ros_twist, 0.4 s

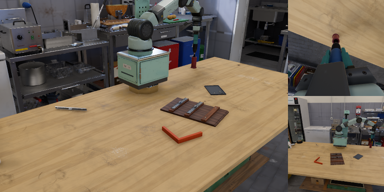R -82 601 208, 1 0 -100, 58 -82 0, 35. Camera 1220 -1065 647, -69 60 -40, 66 75 0

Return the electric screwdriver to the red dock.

twist: {linear: {x: 0.004, y: 0.000, z: -0.088}, angular: {x: 0.00, y: 0.00, z: 0.00}}
gripper: {position: 0.000}
